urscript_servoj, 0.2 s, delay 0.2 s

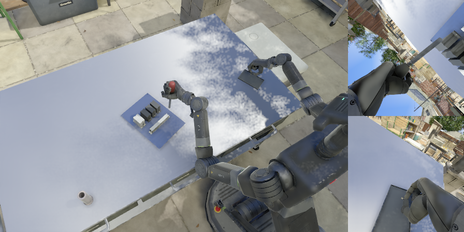R joints 46 30 -11 61 55 -68 -17, 631 -340 39, -1 24 -97, 97 23 4, 0, tips 18 39 106, 19 51 108, 7 45 63, -10 42 56, -22 42 51. L joints 41 13 -18 93 -29 -61 -54, 668 315 232, 49 87 -6, -85 49 20, 0, tips 35 -63 103, 20 -36 69, 6 -35 69, -9 -31 65, -22 -30 62. Torso joints 257. Base. Camera 28 654 1244, 41 -28 -87, -50 -86 4
servoj([0.8035, 0.5271, -0.1913, 1.0714, 0.9557, -1.1865, -0.2959]) # right
rq_move(255) # right
set_thumb([0.018, 0.039, 0.106]) # right
set_index([0.019, 0.051, 0.108]) # right
set_middle([0.007, 0.045, 0.063]) # right
set_ring([-0.010, 0.042, 0.056]) # right
set_little([-0.022, 0.042, 0.051]) # right
servoj([0.7100, 0.2182, -0.3136, 1.6184, -0.5068, -1.0653, -0.9411]) # left
rq_move(255) # left
set_thumb([0.035, -0.063, 0.103]) # left
set_index([0.020, -0.036, 0.069]) # left
set_middle([0.006, -0.035, 0.069]) # left
set_ring([-0.009, -0.031, 0.065]) # left
set_little([-0.022, -0.030, 0.062]) # left
set_torso([0.257])
set_base([0.000, 0.000, 0.0000])

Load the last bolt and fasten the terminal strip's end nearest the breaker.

servoj([0.5415, 0.4770, -0.2052, 1.6424, 0.4929, -1.2794, 0.4809]) # right
set_thumb([0.018, 0.043, 0.104]) # right
set_index([0.020, 0.047, 0.105]) # right
set_ring([-0.010, 0.044, 0.056]) # right
set_little([-0.021, 0.042, 0.051]) # right
servoj([0.7124, 0.2168, -0.3119, 1.6166, -0.5020, -1.0680, -0.9426]) # left
set_thumb([0.034, -0.065, 0.102]) # left
set_index([0.020, -0.043, 0.056]) # left
set_middle([0.005, -0.046, 0.059]) # left
set_ring([-0.011, -0.041, 0.055]) # left
set_little([-0.022, -0.041, 0.047]) # left
set_base([0.000, 0.000, -0.0001])
